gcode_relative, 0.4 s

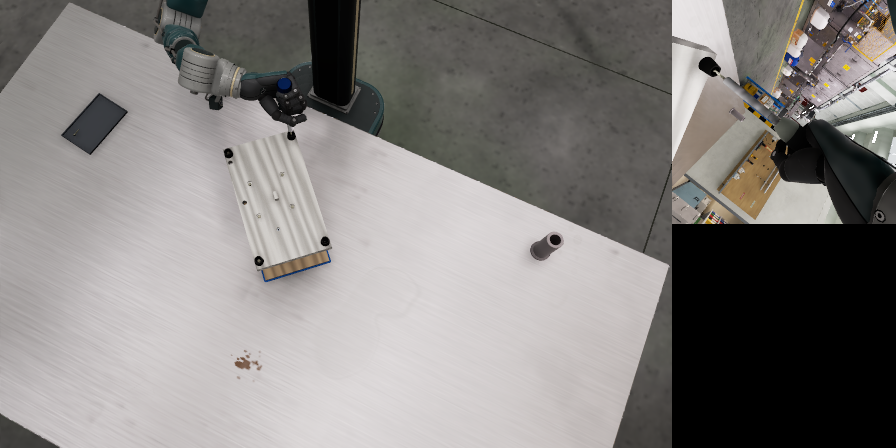R 440 192 318, 43 90 -11, -90 41 -15, 0, tips 35 65 102, 20 39 66, 5 37 66, -9 34 62, -22 33 58. Base. Camera 885 477 1310, -28 -13 -95, -44 90 1

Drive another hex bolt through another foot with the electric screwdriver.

G91 G1 X-0.9 Y0.2 Z-2.4
M100 (ring) 0.0 -1.2 -0.9
